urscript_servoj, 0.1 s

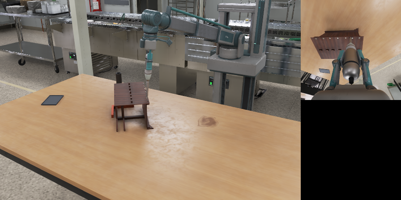R joints 5 106 251 251 -5 -105 44, 975 -93 329, 2 -9 -100, 77 64 -4, 34. Torso joints 555. Base. Camera 2148 689 763, -76 -51 -40, -54 84 -3
servoj([0.0800, 1.8567, 0.251, 0.251, -0.0827, -1.8295, 0.7738])
rq_move(165)
set_torso([0.555])
set_base([0.000, 0.000, 0.0000])

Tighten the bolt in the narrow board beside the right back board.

servoj([0.1134, 1.8595, 0.260, 0.260, 0.0237, -1.8543, 0.7696])
rq_move(255)
